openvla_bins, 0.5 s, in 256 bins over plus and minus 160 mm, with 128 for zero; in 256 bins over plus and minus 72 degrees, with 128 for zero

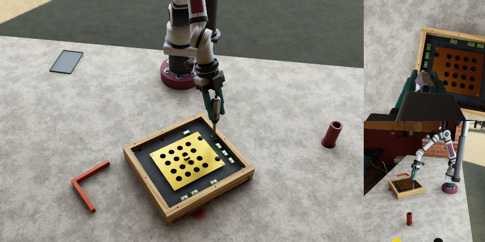R 106 -23 1100, 22 83 52, -81 45 -37, 29. Camera 966, 0 -68 -73

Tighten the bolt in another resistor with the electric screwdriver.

128 126 126 128 128 128 0
